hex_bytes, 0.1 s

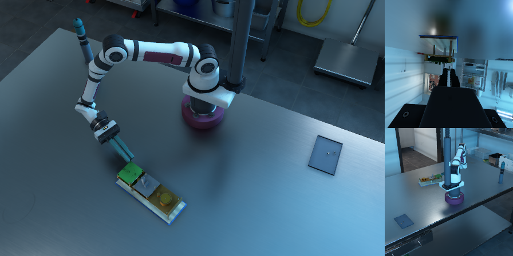R -218 1042 613, 67 27 -69, 72 -1 69, 6. Camera 1128, 0 82 58, 100 0 0

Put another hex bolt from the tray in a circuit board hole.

8047FB801800800800FFD
